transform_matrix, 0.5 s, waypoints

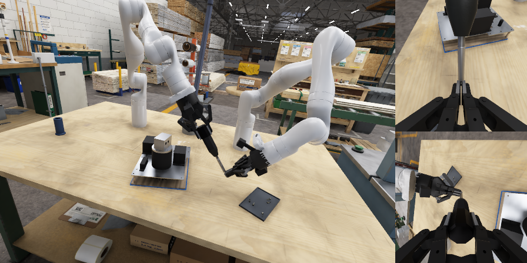R 470 189 229, -1 57 -82, 30 -78 -55, 34. L 470 316 87, 0 -71 -70, -100 -1 0, 2. Camera 1110 328 501, -89 -22 -39, -28 95 10
right matrix: 0.955 0.296 -0.005 0.470 0.245 -0.782 0.574 0.189 0.166 -0.549 -0.819 0.229; gripper: 0.034
left matrix: 0.008 -1.000 0.004 0.470 -0.699 -0.008 -0.715 0.316 0.715 0.003 -0.699 0.087; gripper: 0.002

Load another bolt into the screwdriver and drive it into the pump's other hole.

right matrix: 0.637 0.771 -0.011 0.470 0.635 -0.516 0.575 0.189 0.438 -0.373 -0.818 0.230; gripper: 0.024
left matrix: 0.009 -1.000 0.005 0.470 -0.699 -0.010 -0.715 0.316 0.715 0.003 -0.699 0.087; gripper: 0.000
